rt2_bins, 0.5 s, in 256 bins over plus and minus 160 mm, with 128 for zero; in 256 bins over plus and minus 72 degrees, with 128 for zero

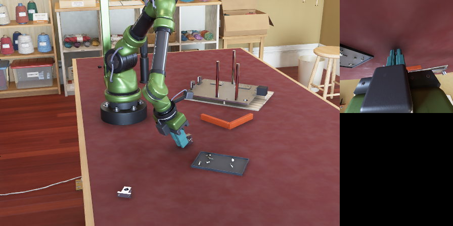R 143 -298 19, 41 24 -88, -51 86 0, 6. Camera -162 -1522 617, 20 91 -37, 98 -22 -1

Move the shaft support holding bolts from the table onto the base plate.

0 127 128 130 128 128 128 222
